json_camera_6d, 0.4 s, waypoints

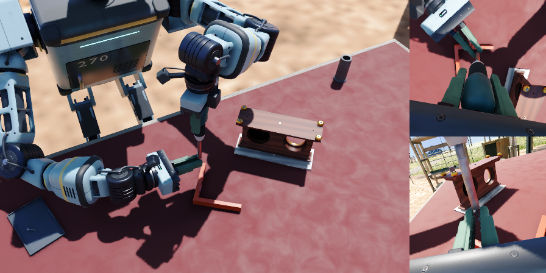R -23 67 1106, 89 -27 38, 45 66 -59, 9. L -13 -34 1001, -2 66 75, 40 -68 61, 34. Base. Camera 1727, 0 -67 -74
{"right": {"position": [-0.023, 0.067, 1.106], "rotation": [0.090, -0.698, -0.711, 0.452, 0.664, -0.595], "gripper": 0.009}, "left": {"position": [-0.013, -0.034, 1.001], "rotation": [-0.917, -0.313, 0.248, 0.398, -0.682, 0.613], "gripper": 0.034}, "base": [0.000, 0.000, 0.000]}

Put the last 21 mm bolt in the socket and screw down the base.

{"right": {"position": [-0.026, 0.067, 1.106], "rotation": [0.088, -0.698, -0.710, 0.453, 0.663, -0.596], "gripper": 0.013}, "left": {"position": [-0.013, -0.036, 0.998], "rotation": [-0.917, -0.312, 0.248, 0.398, -0.682, 0.613], "gripper": 0.000}, "base": [0.000, 0.000, 0.000]}
